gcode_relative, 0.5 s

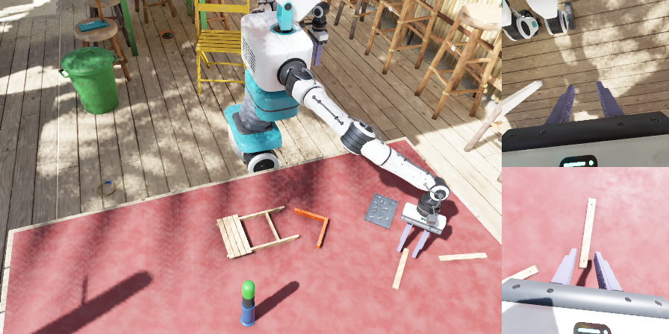R 279 -774 37, -22 -22 -95, -70 71 0, 40. L 371 280 169, 0 0 -100, -1 100 0, 49. Base. Camera -470 -1289 1186, 22 66 -72, 95 -30 1

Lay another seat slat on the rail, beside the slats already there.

T1 G91 G1 X-0.1 Y-0.3 Z-19.4 A-0.2 B0.2 C0.0 S40.2
